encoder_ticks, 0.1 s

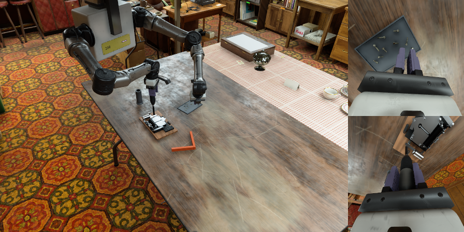R joints 77 17 -100 113 73 -82 -110, 378 7 191, 0 1 -100, 48 -88 -1, 32. L joints 70 29 -108 72 82 -86 4, 505 262 48, -34 32 -88, 69 73 0, 10. Torso joints 726. Base. Camera 1413 -909 1083, -54 57 -62, 74 68 -2
2927,2245,907,3339,2882,1117,796,32,2840,2379,820,2862,2985,1067,2095,10,726,0,0,2048

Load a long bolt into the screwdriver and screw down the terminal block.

2928,2242,905,3339,2881,1113,799,0,2840,2379,820,2862,2985,1067,2095,10,726,0,0,2048
